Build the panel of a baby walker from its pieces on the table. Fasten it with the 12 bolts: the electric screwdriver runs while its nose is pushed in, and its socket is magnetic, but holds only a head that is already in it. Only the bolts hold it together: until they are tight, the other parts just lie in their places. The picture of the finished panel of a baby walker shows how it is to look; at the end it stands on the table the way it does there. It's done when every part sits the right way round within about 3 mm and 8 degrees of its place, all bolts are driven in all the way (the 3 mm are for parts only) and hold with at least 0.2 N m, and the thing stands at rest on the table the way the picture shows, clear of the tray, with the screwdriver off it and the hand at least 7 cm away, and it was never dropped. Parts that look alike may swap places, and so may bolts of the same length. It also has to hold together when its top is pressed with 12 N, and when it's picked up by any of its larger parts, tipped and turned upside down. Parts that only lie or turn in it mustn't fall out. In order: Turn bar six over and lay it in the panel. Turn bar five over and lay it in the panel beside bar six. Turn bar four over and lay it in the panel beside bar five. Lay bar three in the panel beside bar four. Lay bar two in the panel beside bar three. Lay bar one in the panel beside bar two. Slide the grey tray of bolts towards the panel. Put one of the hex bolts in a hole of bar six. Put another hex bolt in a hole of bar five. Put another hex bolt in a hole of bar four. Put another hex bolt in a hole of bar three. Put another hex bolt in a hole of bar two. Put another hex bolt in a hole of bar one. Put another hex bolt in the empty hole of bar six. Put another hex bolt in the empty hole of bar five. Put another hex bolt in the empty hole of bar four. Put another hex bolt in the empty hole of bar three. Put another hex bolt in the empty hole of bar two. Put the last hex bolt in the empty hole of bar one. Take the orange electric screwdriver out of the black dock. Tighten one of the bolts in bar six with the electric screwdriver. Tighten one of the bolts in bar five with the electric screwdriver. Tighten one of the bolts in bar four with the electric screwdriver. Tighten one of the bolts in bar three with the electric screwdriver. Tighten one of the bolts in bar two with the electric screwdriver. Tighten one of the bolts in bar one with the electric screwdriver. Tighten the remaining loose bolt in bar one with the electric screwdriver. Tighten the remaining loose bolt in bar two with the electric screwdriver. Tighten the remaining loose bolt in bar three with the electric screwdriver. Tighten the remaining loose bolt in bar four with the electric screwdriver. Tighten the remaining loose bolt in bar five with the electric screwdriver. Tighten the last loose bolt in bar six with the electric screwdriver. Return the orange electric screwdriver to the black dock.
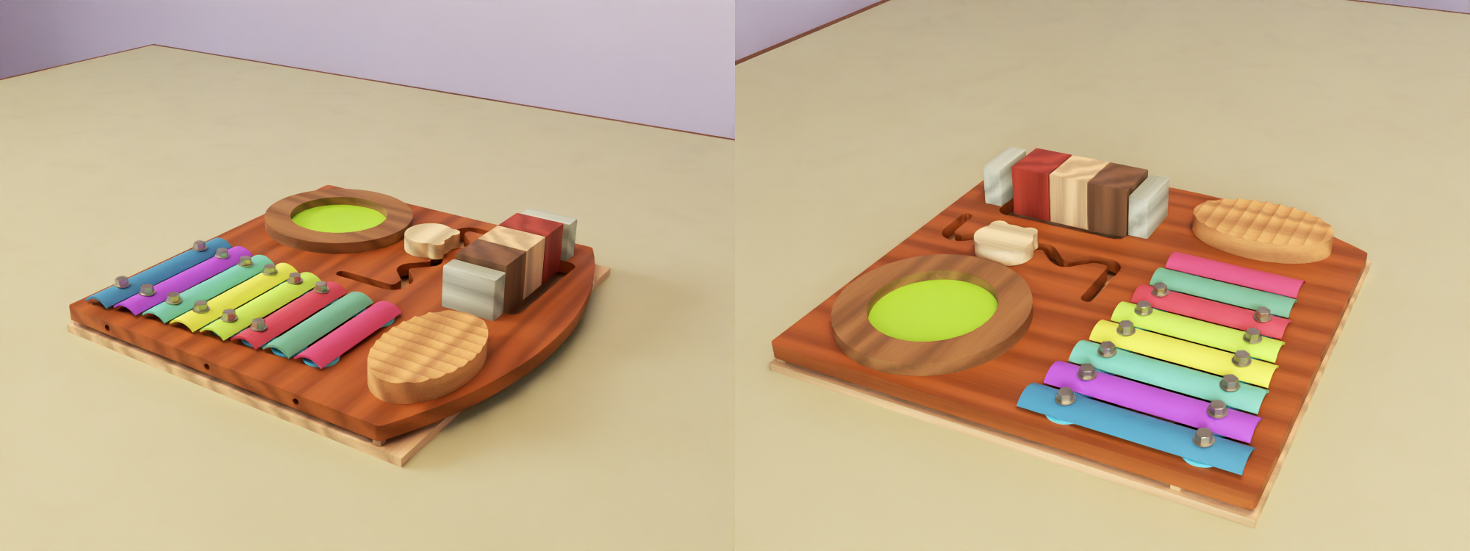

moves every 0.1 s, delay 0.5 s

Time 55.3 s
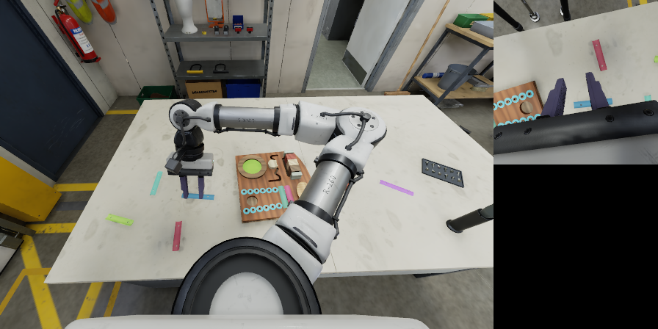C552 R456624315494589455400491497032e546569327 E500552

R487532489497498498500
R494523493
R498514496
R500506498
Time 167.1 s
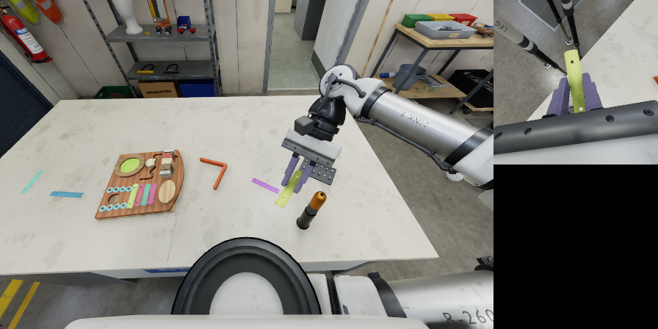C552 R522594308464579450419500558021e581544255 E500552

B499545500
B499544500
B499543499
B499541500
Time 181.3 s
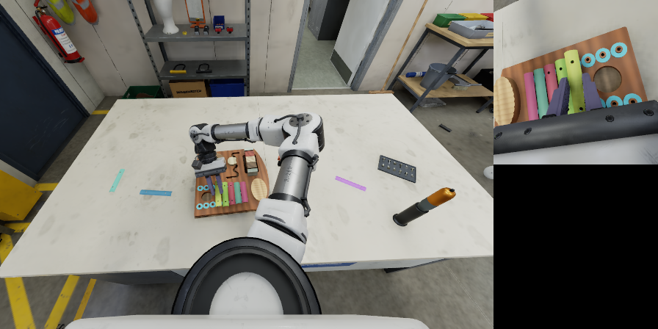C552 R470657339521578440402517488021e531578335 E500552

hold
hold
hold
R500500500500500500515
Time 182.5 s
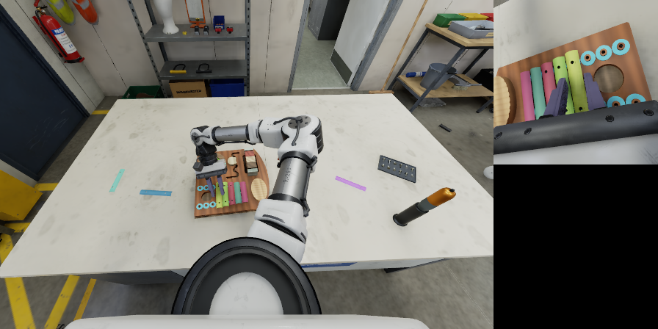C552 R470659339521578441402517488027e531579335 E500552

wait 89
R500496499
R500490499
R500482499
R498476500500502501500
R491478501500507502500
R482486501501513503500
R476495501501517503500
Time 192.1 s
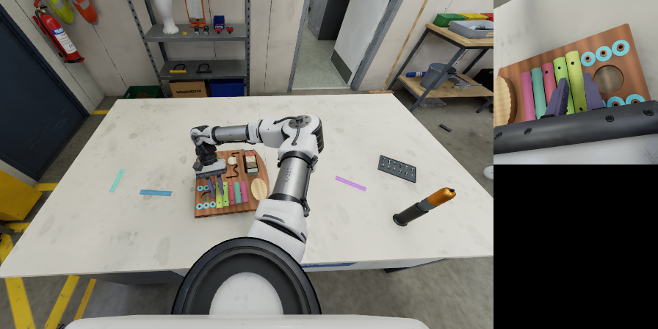C552 R470657339521578441402517488024e532578335 E500552

R474500502501519504500
R473501502501520504500e504504498
R473500503501520504500
R473499502501519504500
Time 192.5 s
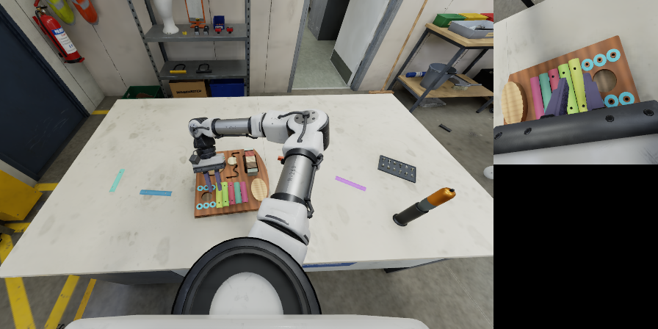C552 R466649339513579440401515498024e534574334 E500552

R473500502501519504500
R473501503501519504500
R472501504501519504508
R473500504501520503500
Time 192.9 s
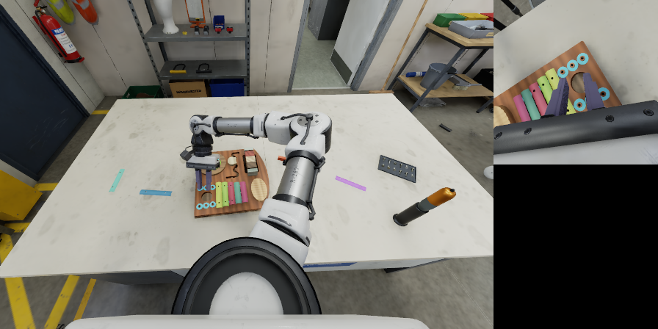C552 R455648340492580440404510526024e535576334 E500552

R475499504501520503500
R476498503501520502500
R475499503501519502500
R475499503501519502500
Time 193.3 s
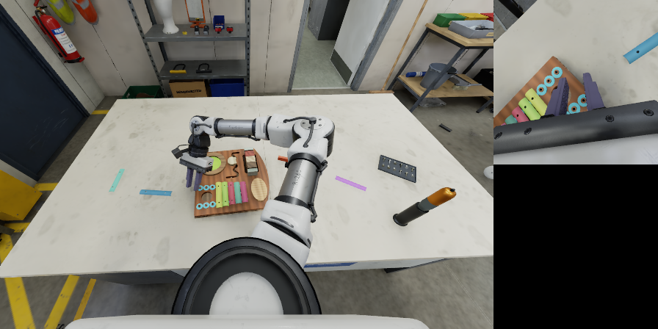C552 R443649341472580446414504551024e537578333 E500552

R475500504501520501500
R475500504500520501500e494486503
R476500504500519501500
R476500505501519500500
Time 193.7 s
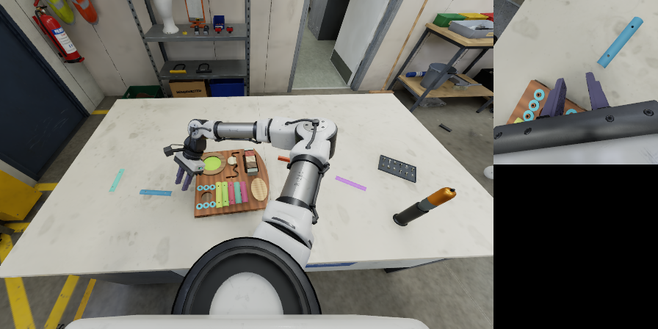C552 R433648343456579458432501573032e538578332 E500552

R476501504501520500500
R475501504500520500500
R476501504500520500500
R476500505500520500500
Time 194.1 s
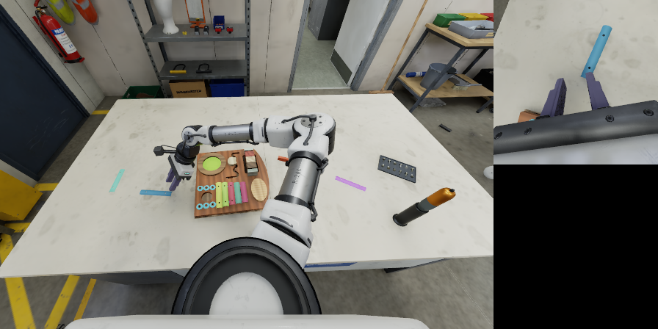C552 R422649344445579472455500589032e536574333 E500552

R477499505500520500500e457455501
R479499505500518500500e456460499
R481499504500516500500e465475499
R482499503500515500500e484501503
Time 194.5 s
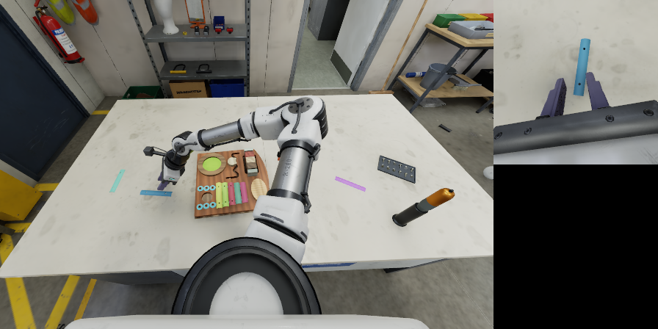C552 R412650346440579489482500598032e526563336 E500552

R481501504500516500500e501531509
R480500506500519500500
R479499507500521500500
R478499505500520500500
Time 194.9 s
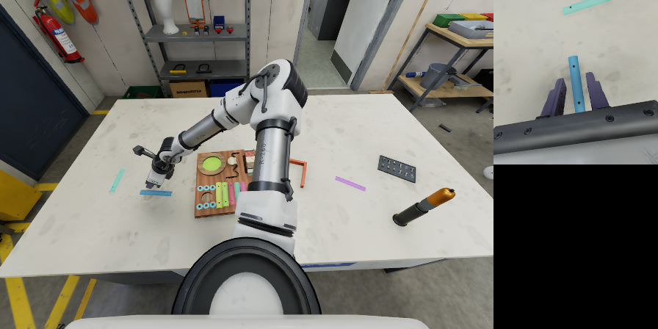C552 R403650348439579505508499600032e510548336 E500552

R478499505501520501500
R479500505501520501500e474519504
R479499505500520500500
R478499504500520500500
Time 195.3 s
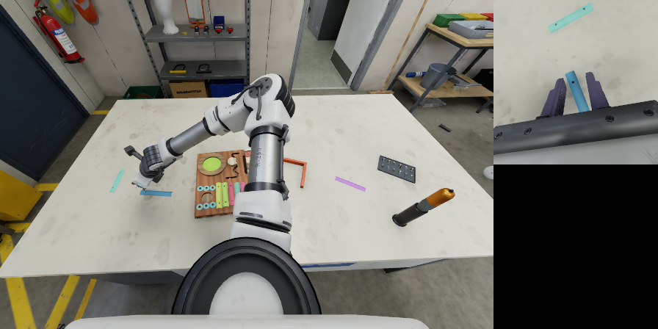C552 R394650350442579520533500594032e508561340 E500552

R478499503500520500500
R478500503500520500500
R478500503500519500500
R479499504500519500500
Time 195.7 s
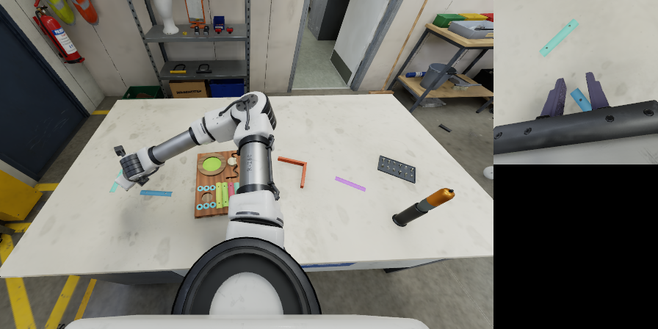C552 R384649352452579538561499579032e498569342 E500552

R480499504500520500500e460504491
R480499504501520500500
R479499503501519499500
R479499502500519500500
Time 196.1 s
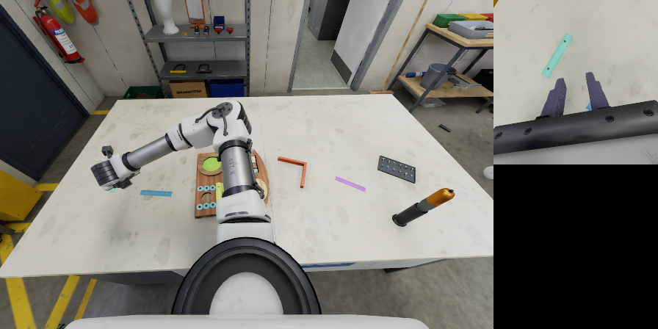C552 R376649354462579549579500561032e483574341 E500552

R480501501500519500500
R481501502500519500500
R483506505500518500500
R485513507500515500500
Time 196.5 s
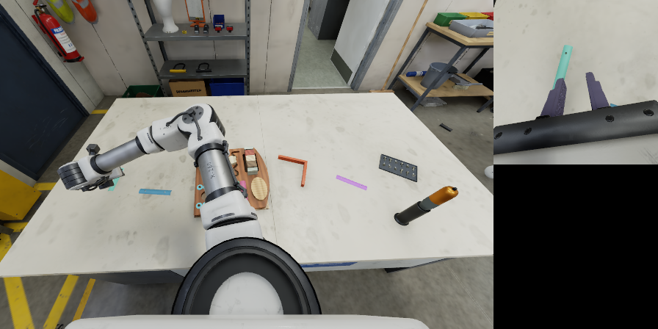C552 R367646355478579558593499537032e466574337 E500552

R490516508501509500500
R495515506
R499509504
R500504501
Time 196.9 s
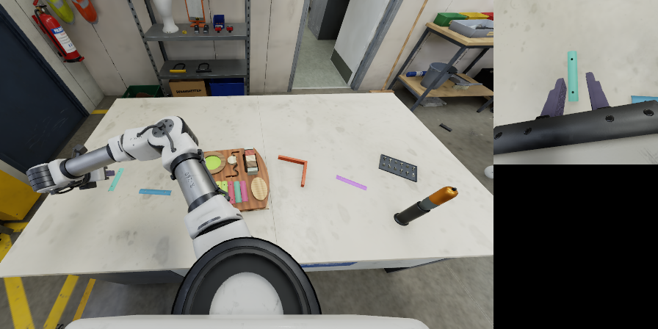C552 R359647357494579561600500510032e450579330 E500552

hold
hold
hold
hold
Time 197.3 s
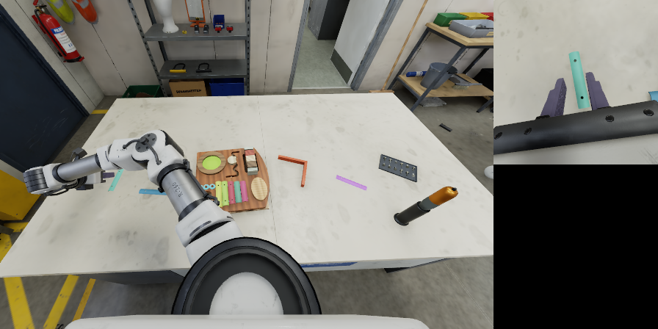C552 R357653359499578562600499502032e445583326 E500552

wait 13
R500504503
R501510506
R501517508
R501520509
R500519507499500500500
R500514504
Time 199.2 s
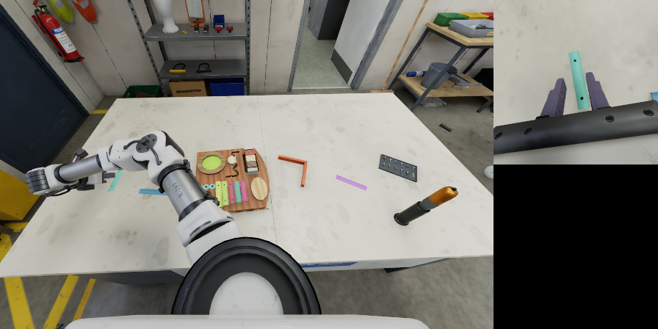C552 R357654360499578562600500502032e445583326 E500552

R500509502
R500505501
hold
hold
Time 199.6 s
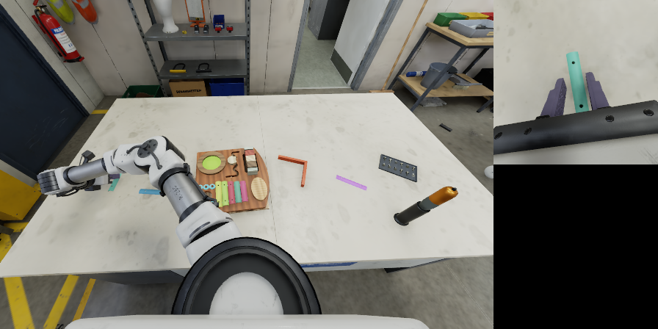C552 R357661363499579562600499502032e444588325 E500552

R500501500500500500484
hold
hold
hold
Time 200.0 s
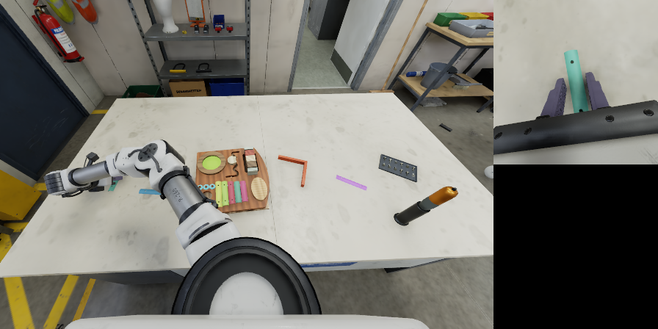C552 R357664364499579561600500502032e444589324 E500552

hold
hold
hold
hold
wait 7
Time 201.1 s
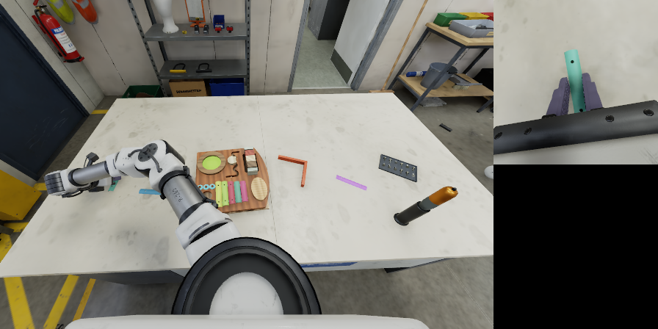C552 R357664364499579562600500502021e444589324 E500552

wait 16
R501498500
R500493501
R500485501
R501478500
R501477500
R500482501
R500489500
hold
R500498500
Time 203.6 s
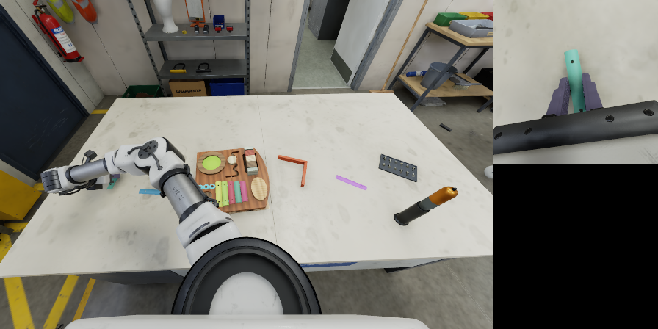C552 R357658364499579561600500502021e445586325 E500552

hold
hold
hold
B498495500
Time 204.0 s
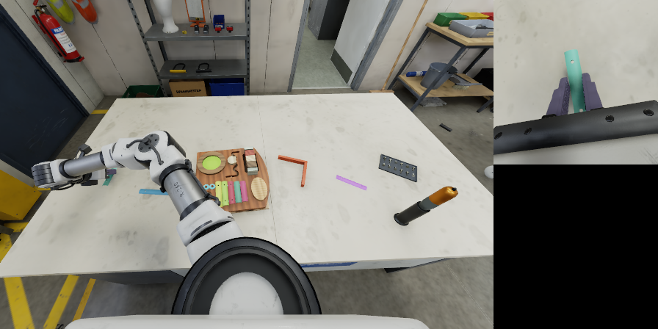C552 R357653364499579561600499502021e446583326 E500552

B494487500
B490478500
B487471500
B485466500
B484463500
B483461500
B483462500
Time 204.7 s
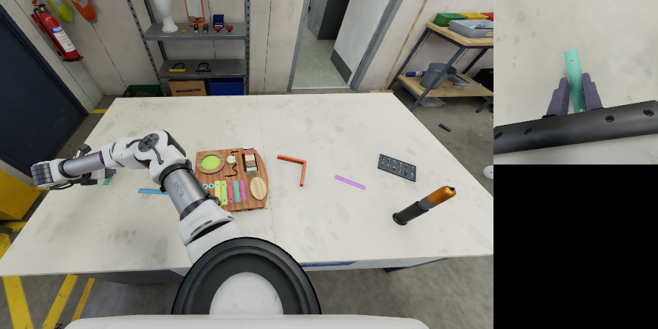C552 R358653364499579561600499502021e447583325 E500552

B484465500
B487470500
B490477500
B493485500
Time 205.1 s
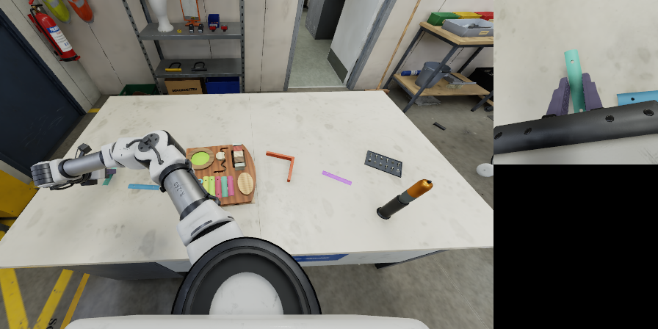C552 R357653364499579561600500502021e448583325 E500552

B497493500
hold
hold
hold
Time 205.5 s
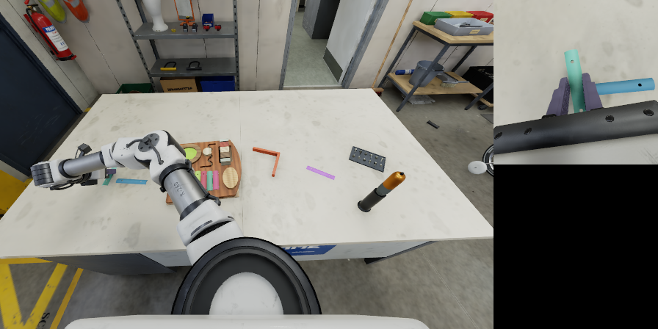C552 R357653364499579562600500502021e447583326 E500552

hold
hold
hold
hold
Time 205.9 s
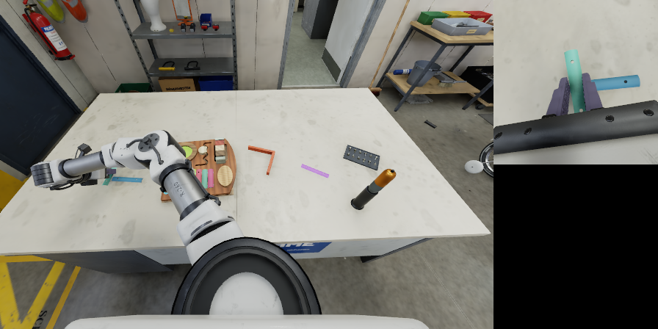C552 R357653364499579561600500502021e446583326 E500552

hold
hold
hold
hold
hold
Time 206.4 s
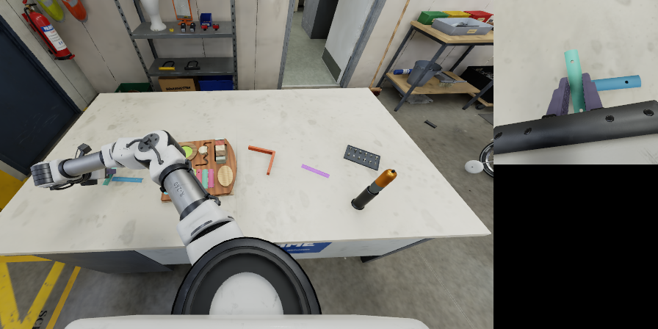C552 R357653364499579561600500502021e446583326 E500552

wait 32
R505499499
R513498498500500499500
R525497497500499498500
R536495497500498497500
R544495496500498497500
R549495495500498496500
R551496494500498496500
R552495495500499496500
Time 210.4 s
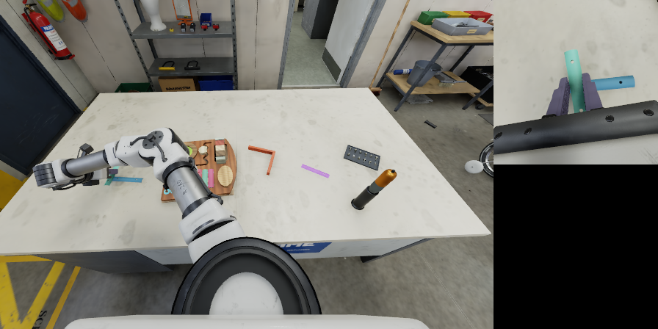C552 R363652363500579562600498503021e450582329 E500552

R552495495500499496500
R552498494500498496500
R552498494500498496500
R553498495500498496500e541485504
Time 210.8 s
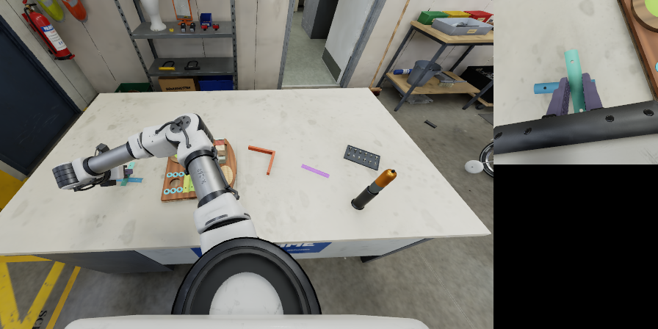C552 R382650361501578562600494506021e467577337 E500552

R553496496500498496500
R552496497500498496500
R543502498500499496500
R530511499
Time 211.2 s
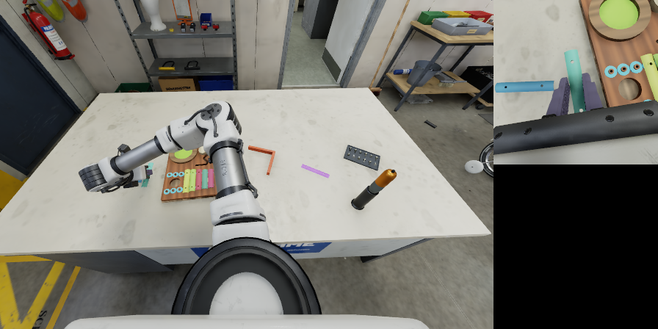C552 R403649358503578562599489509021e485572341 E500552

R516516500500500498500
R507516500
R502510500
hold
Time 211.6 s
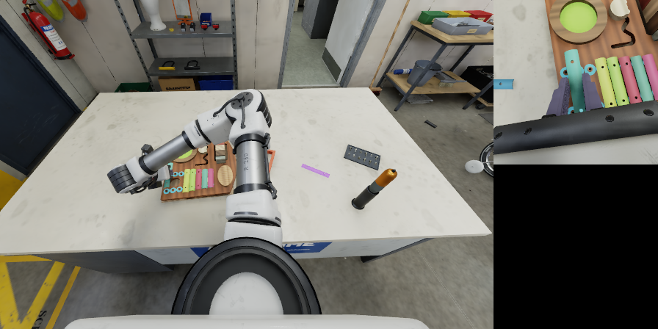C552 R424647357505578563598484512021e502566342 E500552

hold
R500500500
hold
hold
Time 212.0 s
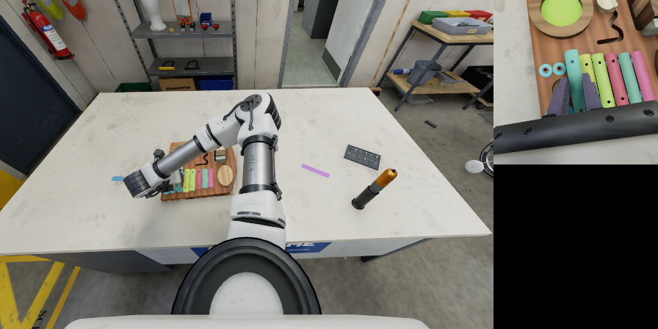C552 R429653357507578563598482511021e504569342 E500552

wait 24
R500502500
R499505500
R499508500
R499508500
R500506500500499501500
R500503501
R500502501500500500500
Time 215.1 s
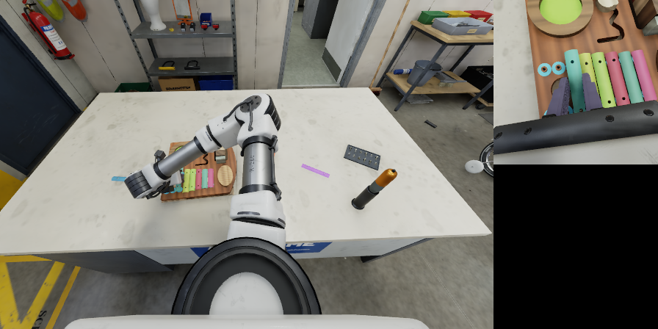C552 R428654357507578563598482512021e504570342 E500552

R500501500
hold
hold
hold
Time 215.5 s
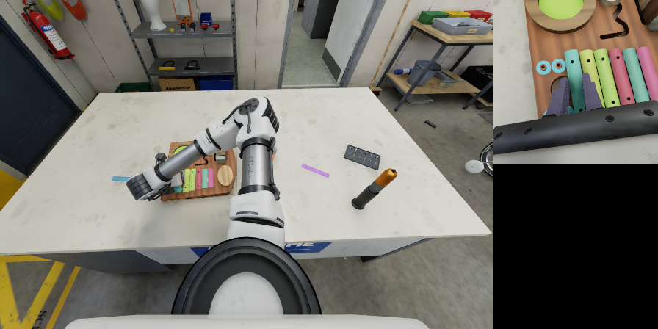C552 R428657357505578563598483512021e504571342 E500552

hold
hold
R500500499500500500514
R501500499500500500503
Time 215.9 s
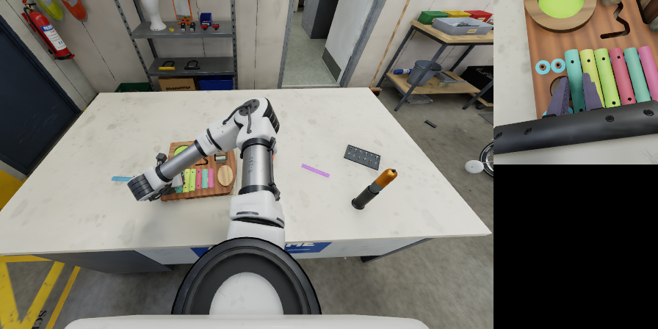C552 R428657357506578563598483512021e503571342 E500552

hold
R500500500
hold
hold
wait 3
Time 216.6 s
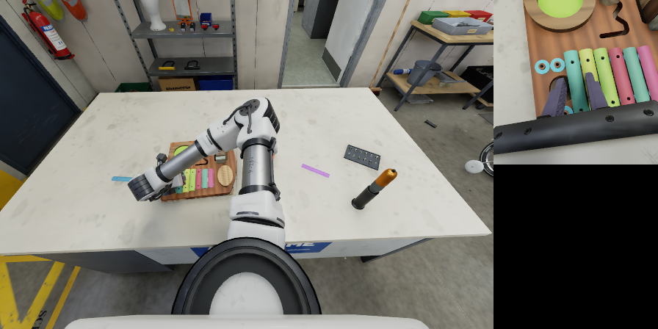C552 R428657357506578563598483512035e504571342 E500552

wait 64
R500497500
R500491500
R501483500
R503477501500501500500e506482498
R512479502500505501500
R527487503500512502500
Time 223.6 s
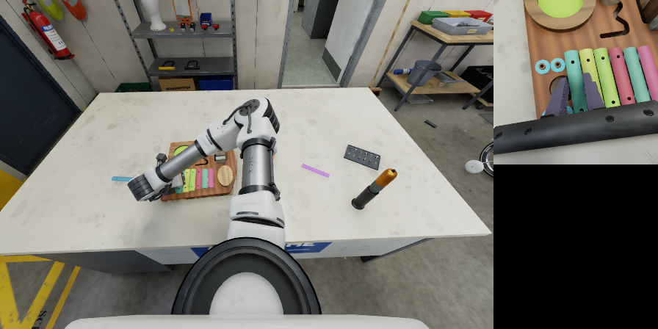C552 R428657357506578563598483512024e504571342 E500552

R538494504500517502500
R544498506500519502500
R546499507501519502500
R547499507501520503500
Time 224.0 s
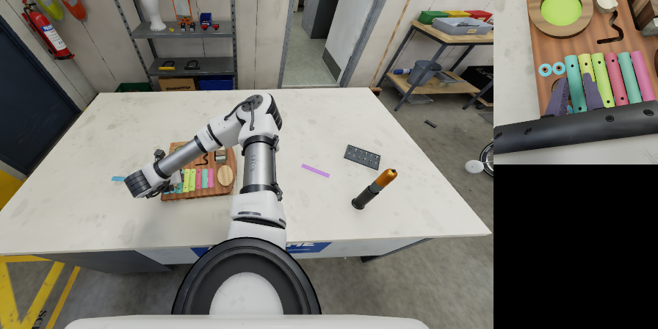C552 R429649357506578563598483511024e506565341 E500552

R545499505500520503508
R544499505500520502500
R544499505500519502500e528497490
R545498505500519502500
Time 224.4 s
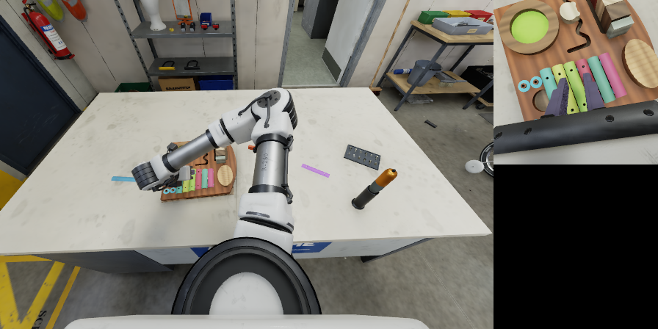C552 R445647359518578560598487487024e518565339 E500552

R546498505501520503500
R545500506501520503500
R544500507500519502500
R544500507500519502500
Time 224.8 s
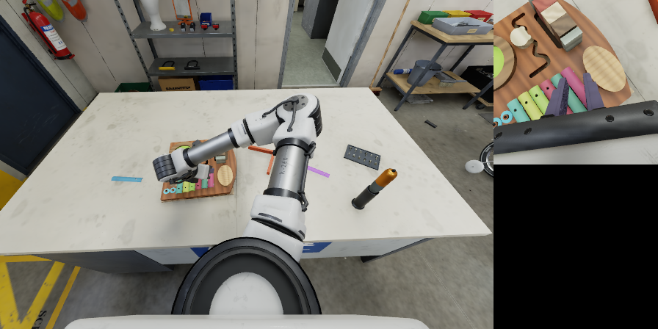C552 R464646361532579553591490460028e531566335 E500552

R544500507500520502500
R544500507500520502500
R543499506501519503500
R542499505501519503500
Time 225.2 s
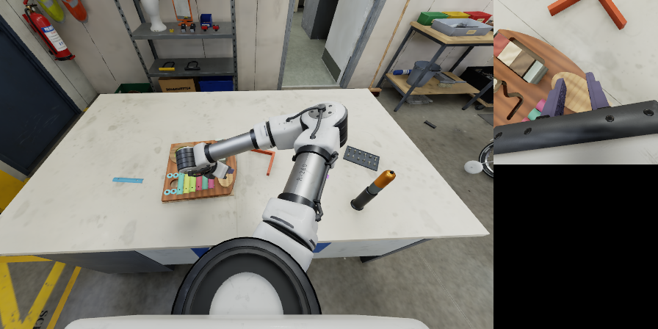C552 R483648363542580543577495436032e544567328 E500552

R541499504500519502500
R541500504500519502500
R541501504501519503500
R542501504501520503500
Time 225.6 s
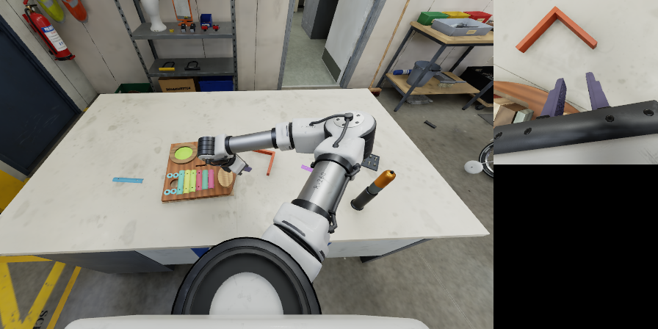C552 R502648366550581530556497417032e555568321 E500552

R542500504500520502500
R542499504500519502500
R542499505501519503500
R544500507501519503500
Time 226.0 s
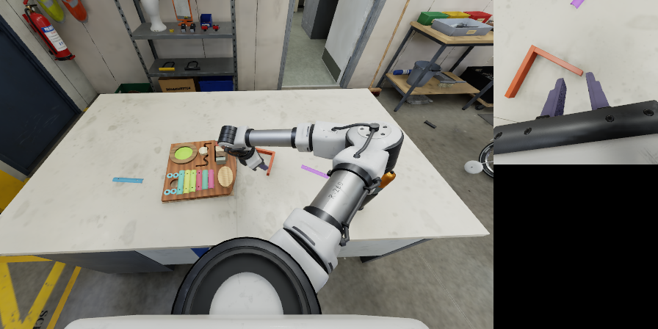C552 R519647368553583517531499405032e563569313 E500552

R544501507500519502500
R542500505500519502500
R540499504501520502500
R540499504501520503500
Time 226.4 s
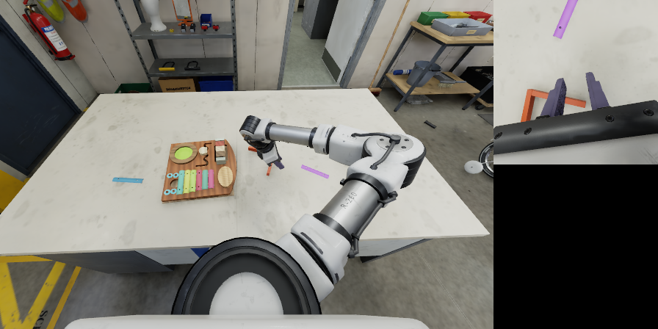C552 R537647370552585502503501400032e568570307 E500552

R538504505500517502500
R534512504500514502500
R524517502500509501500
R513516499
